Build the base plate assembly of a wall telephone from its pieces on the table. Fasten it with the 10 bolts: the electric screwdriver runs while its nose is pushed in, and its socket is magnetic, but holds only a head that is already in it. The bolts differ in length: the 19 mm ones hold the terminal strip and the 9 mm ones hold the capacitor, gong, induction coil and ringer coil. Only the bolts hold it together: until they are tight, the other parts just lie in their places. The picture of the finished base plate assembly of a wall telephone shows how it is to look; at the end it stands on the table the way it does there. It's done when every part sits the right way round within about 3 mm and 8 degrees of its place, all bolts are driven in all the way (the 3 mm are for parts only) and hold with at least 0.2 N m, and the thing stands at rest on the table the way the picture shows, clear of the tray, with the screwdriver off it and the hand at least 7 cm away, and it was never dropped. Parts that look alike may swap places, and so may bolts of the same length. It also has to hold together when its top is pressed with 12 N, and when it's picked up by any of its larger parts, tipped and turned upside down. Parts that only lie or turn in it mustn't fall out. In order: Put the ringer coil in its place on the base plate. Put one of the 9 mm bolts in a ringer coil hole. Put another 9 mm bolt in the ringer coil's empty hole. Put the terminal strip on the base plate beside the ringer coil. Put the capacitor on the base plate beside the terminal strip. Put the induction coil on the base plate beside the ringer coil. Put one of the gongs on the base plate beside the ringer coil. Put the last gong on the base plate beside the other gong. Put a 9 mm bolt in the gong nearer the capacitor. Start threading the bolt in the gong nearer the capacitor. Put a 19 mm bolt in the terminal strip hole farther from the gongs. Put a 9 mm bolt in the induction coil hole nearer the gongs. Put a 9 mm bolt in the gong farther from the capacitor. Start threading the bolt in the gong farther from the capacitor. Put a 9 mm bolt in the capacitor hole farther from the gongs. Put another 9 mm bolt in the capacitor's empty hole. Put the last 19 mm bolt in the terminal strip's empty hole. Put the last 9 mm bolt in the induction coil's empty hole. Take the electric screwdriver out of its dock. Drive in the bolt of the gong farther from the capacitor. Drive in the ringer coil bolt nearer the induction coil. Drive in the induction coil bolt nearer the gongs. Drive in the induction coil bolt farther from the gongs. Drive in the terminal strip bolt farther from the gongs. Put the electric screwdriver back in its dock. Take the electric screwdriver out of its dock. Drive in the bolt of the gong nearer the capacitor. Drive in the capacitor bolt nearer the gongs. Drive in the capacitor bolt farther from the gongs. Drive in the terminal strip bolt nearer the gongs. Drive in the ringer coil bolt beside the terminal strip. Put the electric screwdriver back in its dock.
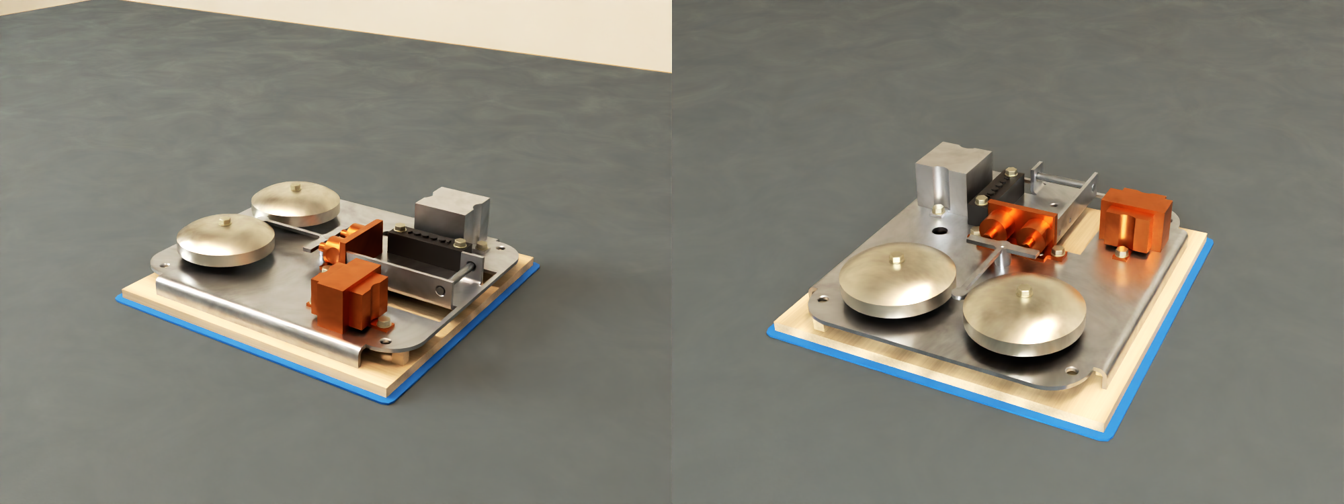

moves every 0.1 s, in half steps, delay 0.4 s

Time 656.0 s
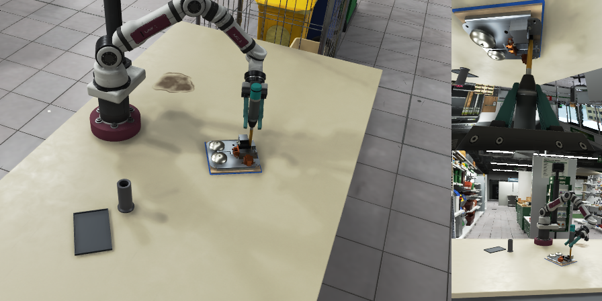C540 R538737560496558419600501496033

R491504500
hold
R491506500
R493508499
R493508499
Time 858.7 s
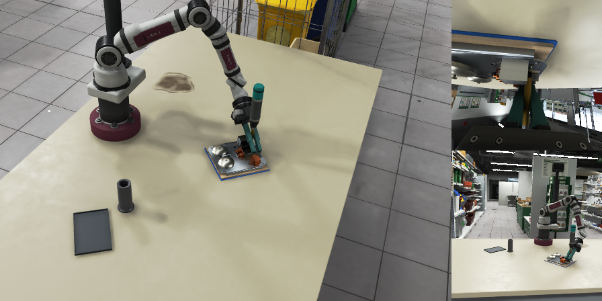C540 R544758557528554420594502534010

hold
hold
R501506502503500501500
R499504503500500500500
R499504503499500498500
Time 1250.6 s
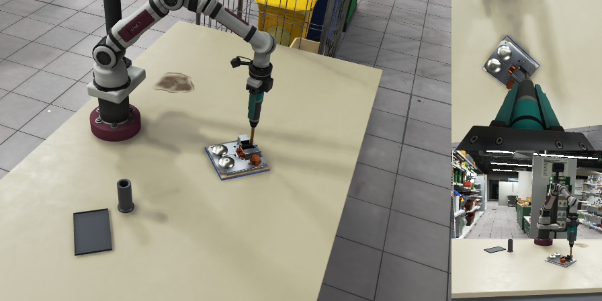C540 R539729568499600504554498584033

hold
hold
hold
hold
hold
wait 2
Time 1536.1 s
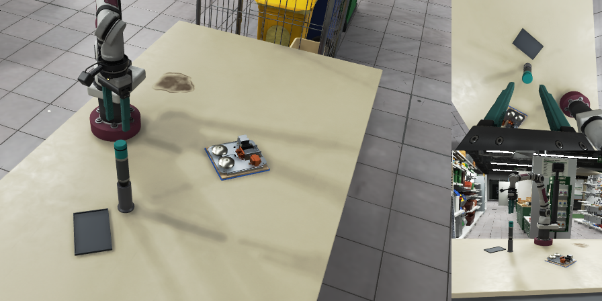C540 R446692498500600494428504569054

R467540490481528506500
R468546492479528507500
R472550495478526505500
R475556498478524501500
R484558503479520496500
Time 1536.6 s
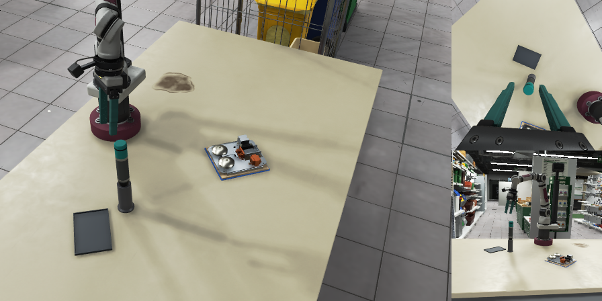C540 R440695494493597478449515585054

R490556507479518492500
R491550510480518489500
R491542510478516486500
R495534509479514483500
R499528507480514480500
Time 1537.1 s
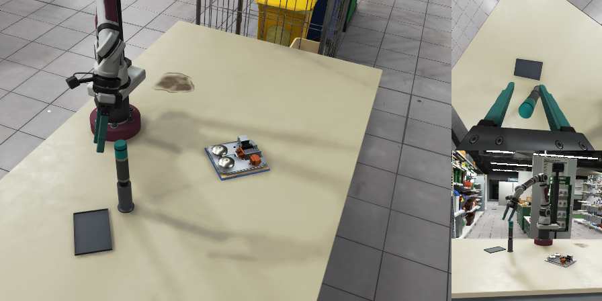C540 R433710494486591462469533589054

R501522506481512476500
R503516503483510472500
R507510501485508472500
R506502499486508469500
R505494498488506468500
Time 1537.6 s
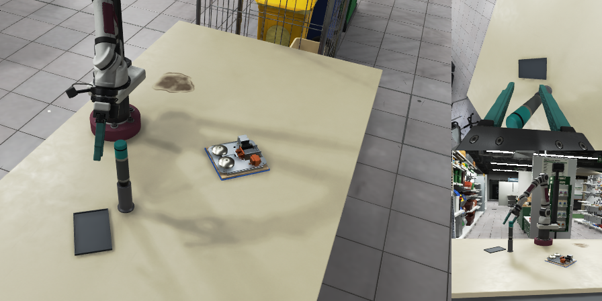C540 R432719496492585447487551585054

R505492498491502469500
R503492501495502469500
R498490501499502468500
R499492507505500467500
R501494513508498468500
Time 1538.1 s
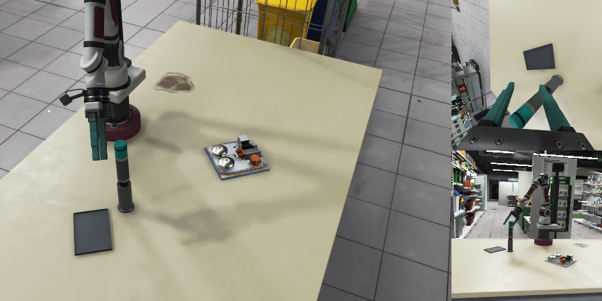C540 R433721496512575435511564576054

R501498517512496468500
R502502519517496469500
R503504521517496470500
R504504518518496472500
R506502513520496471500
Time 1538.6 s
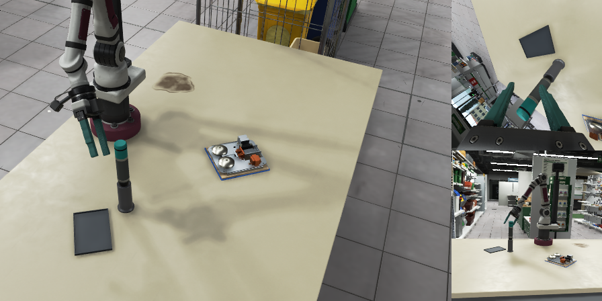C540 R433719498535570437530555578054

R505502507520494471500
R503504501521494473500
R503508497521494473500
R504520498521494473500
R504532500520494476500
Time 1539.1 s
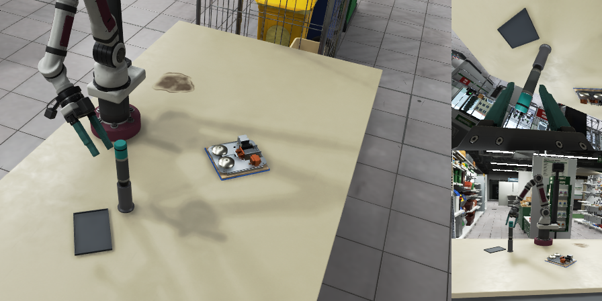C540 R434719503557567451539531587054

R515550494513494485500
R529568487507498495500
R543562483
R551544482
R547530483
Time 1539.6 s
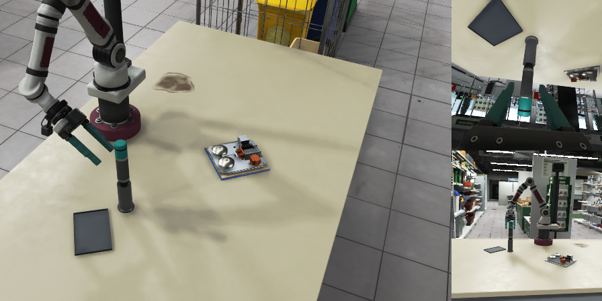C540 R436725502574559468537504593054

R537524486
R528518490
R521512493
R511506495
hold
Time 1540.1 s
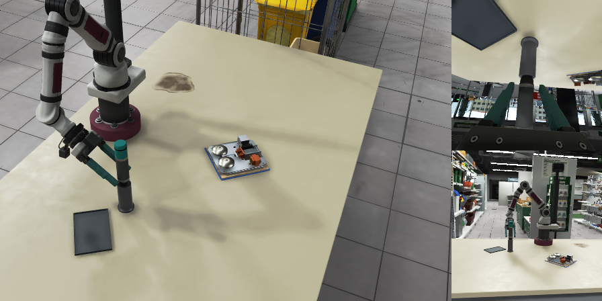C540 R448738498575558470537501593054

hold
hold
hold
hold
hold
hold
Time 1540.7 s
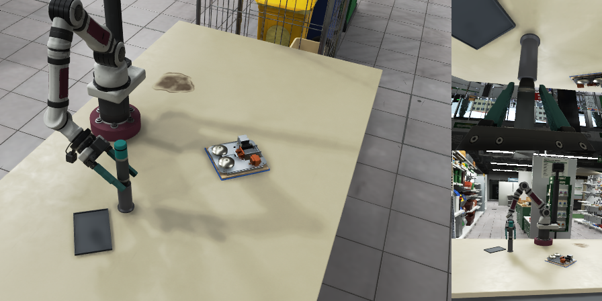C540 R451741496575559469537502593054

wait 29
R504502498
R509504496
R511504495
R509504496
R507504497
R505504498
R504502498
hold
hold
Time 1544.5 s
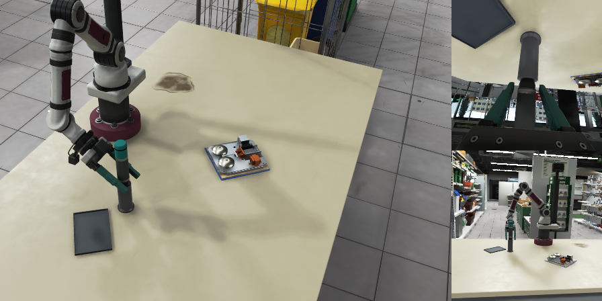C540 R453742496575559469537502593054

R500500500500500500460
R500500500500500500460
R500500500500500500460
R500500500500500500460
R500500500500500500463
hold
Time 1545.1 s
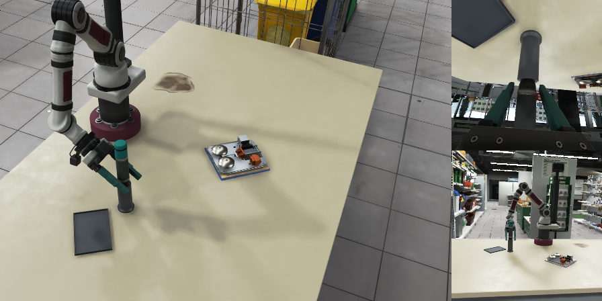C540 R454742495575559469537502593054

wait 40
R500488500
R500472500
R500450500499500498500
R502434499
R502418499
